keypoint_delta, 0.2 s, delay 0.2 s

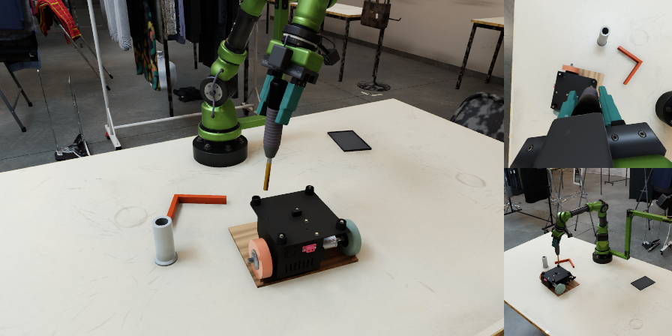R 44 259 674, -31 92 -22, -68 -5 73, 38. Camera 557, 1 49 87, 100 -2 0

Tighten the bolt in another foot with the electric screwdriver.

R565496525492498505505499490
